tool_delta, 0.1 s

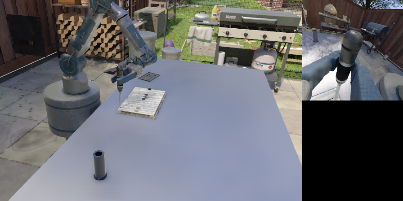R -167 485 1166, -68 26 -68, -71 0 71, 27. Base. Camera 668, 2 45 89, 100 -4 0

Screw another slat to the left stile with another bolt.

R510500497502499499473
